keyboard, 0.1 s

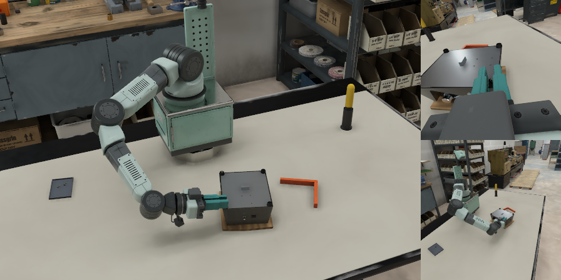R 4 1084 1326, 96 15 22, 22 0 -98, 12. Camera 1198, -2 54 84, 100 3 0

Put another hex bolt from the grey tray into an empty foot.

> r5 w1
